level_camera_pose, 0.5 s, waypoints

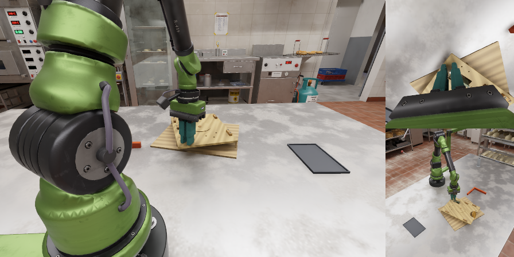R -20 265 485, -3 100 -5, -85 0 53, 13. Camera 314, -1 43 90, 100 1 0
R495566371497600495415500553013

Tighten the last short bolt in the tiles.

R496566371500600495400500505013
